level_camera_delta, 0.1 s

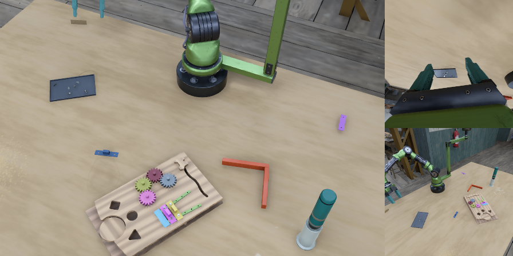R -356 862 1206, -10 93 -36, 97 17 16, 77. Camera 993, 0 78 63, 100 0 0

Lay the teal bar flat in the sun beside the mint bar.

R472520542504508495500
